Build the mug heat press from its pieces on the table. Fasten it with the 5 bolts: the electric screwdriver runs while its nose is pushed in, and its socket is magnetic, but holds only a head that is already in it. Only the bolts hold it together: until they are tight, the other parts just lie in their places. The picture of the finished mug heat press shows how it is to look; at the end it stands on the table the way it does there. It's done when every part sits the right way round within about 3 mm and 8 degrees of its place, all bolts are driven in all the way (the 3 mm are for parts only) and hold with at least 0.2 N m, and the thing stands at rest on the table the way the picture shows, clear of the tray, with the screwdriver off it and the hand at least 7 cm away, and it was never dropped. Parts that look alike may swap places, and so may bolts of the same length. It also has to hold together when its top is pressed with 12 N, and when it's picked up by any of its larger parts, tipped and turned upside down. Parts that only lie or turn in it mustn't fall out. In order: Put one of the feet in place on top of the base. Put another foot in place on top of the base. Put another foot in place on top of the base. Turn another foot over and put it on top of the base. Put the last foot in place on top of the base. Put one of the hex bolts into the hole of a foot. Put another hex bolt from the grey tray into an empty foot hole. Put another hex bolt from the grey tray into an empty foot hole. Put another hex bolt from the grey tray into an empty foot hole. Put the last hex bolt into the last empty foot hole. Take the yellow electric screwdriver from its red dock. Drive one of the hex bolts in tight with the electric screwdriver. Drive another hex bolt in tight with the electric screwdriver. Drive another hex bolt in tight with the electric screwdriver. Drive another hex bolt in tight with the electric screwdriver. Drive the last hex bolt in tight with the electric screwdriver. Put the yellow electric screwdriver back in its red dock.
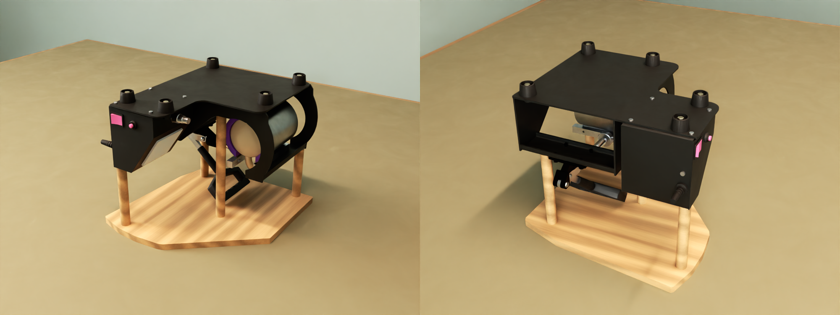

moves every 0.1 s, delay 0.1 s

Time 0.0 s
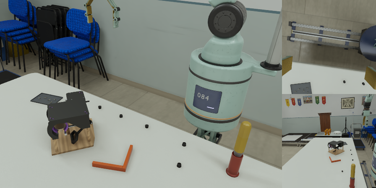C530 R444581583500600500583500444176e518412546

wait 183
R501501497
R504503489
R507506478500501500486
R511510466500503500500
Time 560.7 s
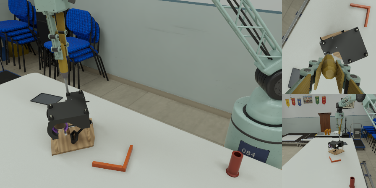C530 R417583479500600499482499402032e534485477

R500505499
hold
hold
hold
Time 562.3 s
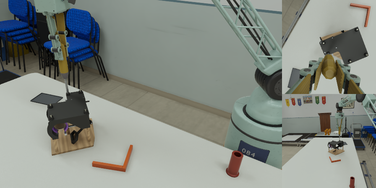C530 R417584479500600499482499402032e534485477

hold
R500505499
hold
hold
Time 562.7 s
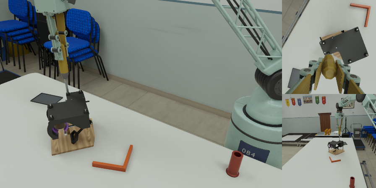C530 R417584479500600499482499402032e534485477

hold
hold
hold
R500505500
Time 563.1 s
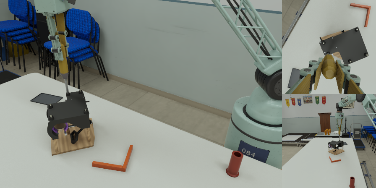C530 R417584479500600499482499402032e534485477

hold
hold
hold
hold
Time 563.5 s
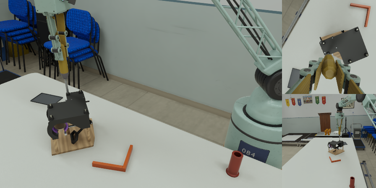C530 R417584479500600499482499402032e534485477

hold
hold
hold
hold
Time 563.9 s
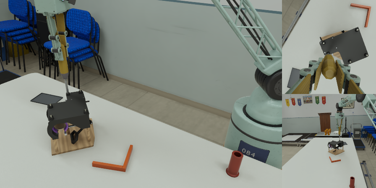C530 R417584479500600499482499402032e534485477

hold
R500505499
hold
hold
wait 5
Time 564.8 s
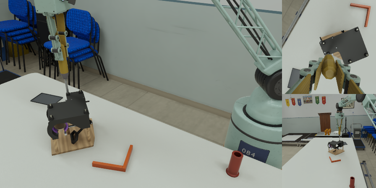C530 R417584479500600499482499402032e534485477

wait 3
R500501499
R500495499
R502487500
R505478502
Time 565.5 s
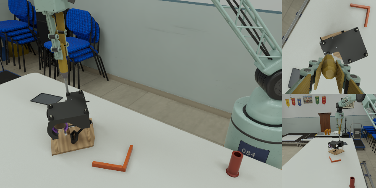C530 R417582479501600499482499402032e534485477

R513477507
R521490512
R523501512
R518500509
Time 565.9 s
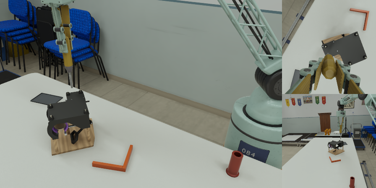C530 R424577483500600498482498402032e541479480

R510499504
R504499502
hold
hold
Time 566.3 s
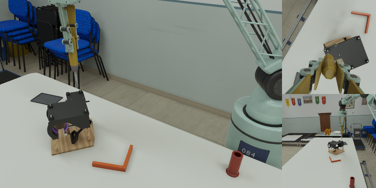C530 R427577485501600498482498402032e543477480

hold
hold
hold
hold
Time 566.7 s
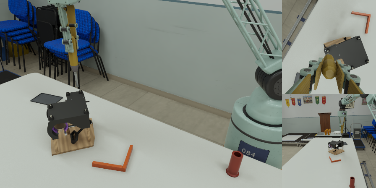C530 R427577485501600498482498402032e543477480

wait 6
R501499500
R503500499
R504501499
R504501499
R504501500
